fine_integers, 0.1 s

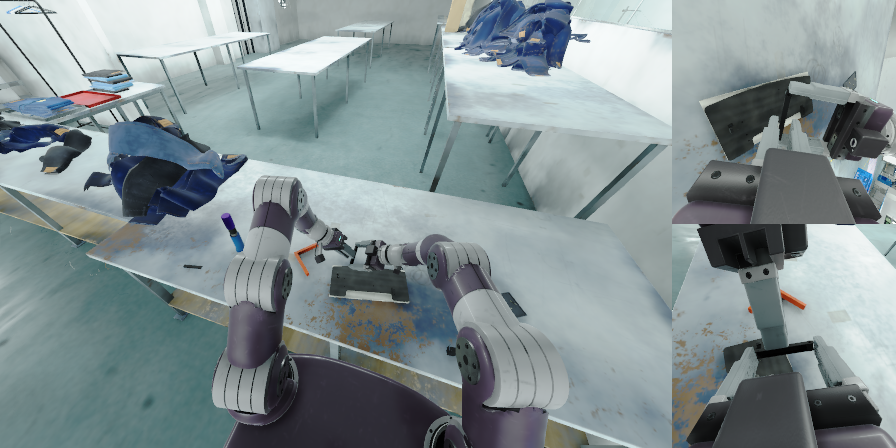R 531 110 144, 18 79 -59, 96 -2 28, 81. L 521 135 157, 20 -62 -75, -19 -78 60, 18. Base. Camera 21 26 835, 67 22 -71, 31 -95 0
53105,10961,14393,-16348,-18511,-11083,8096,52138,13481,15707,24491,-1428,3339,1770,0,0,0

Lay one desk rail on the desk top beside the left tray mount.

53121,10961,14385,-16348,-18511,-11083,7070,52393,13063,15010,24585,-1466,3395,1770,9,-3,3
